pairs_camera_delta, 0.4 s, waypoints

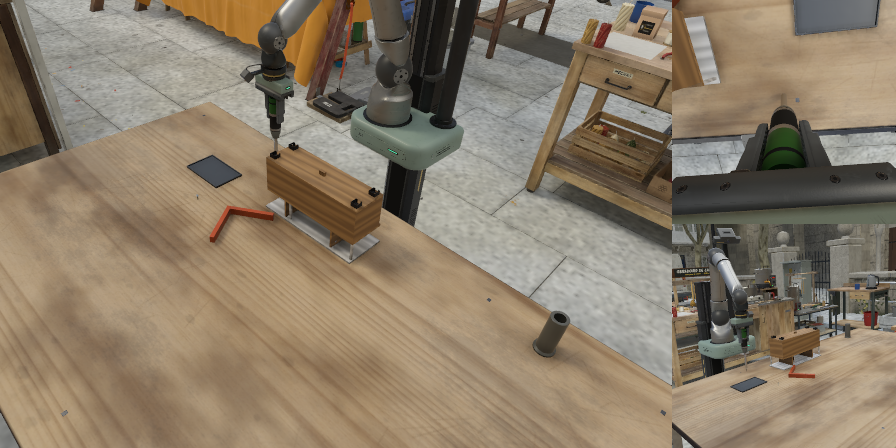R -176 -311 1415, -5 76 65, -72 -47 50, 33. Base. Camera 1620, 6 -76 -65

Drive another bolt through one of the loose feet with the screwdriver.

position x=+0 y=+3 z=+3 rotation rx=+0.5 ry=+0.0 rz=+0.1 grip=-10 | base forward=+0 left=+1 turn_left=+0.0
